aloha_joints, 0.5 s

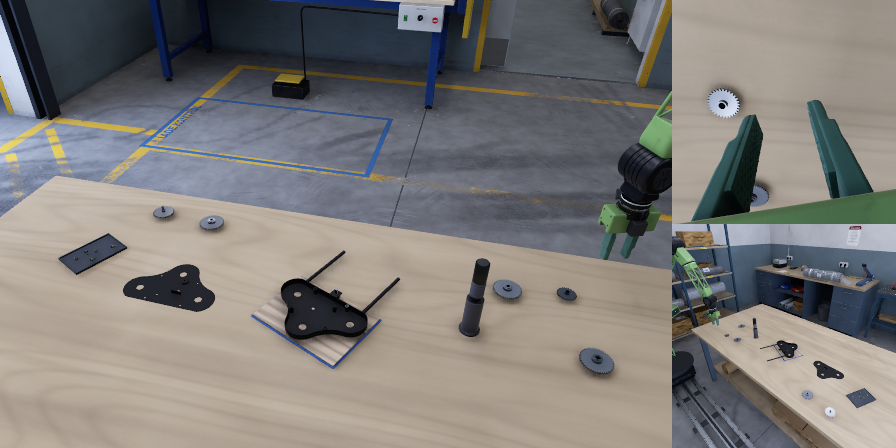R joints 9 39 120 0 21 -81, 732 -106 112, 0 0 -100, -95 32 0, 41. Torso joints 640. Base. Camera 1745 531 923, -33 -74 -59, -91 41 0
[0.157, 0.684, 2.088, -0.001, 0.374, -1.410, 0.40, 0.640, 0.000, 0.000, 0.000]

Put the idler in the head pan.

[0.160, 0.824, 1.914, 0.004, 0.404, -1.762, 0.40, 0.640, 0.000, 0.000, 0.000]
